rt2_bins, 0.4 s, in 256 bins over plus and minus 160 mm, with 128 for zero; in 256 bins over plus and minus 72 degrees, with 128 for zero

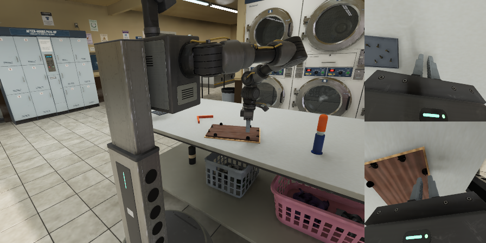R 482 -244 74, 0 0 -100, -94 -34 0, 14. L 587 491 60, 29 -5 -96, -28 -96 -3, 11. Base. Camera -520 -654 492, 70 63 -32, 66 -75 -5

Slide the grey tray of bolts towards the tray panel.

0 128 128 128 128 128 128 222 142 178 125 124 126 138 205 128 128 128
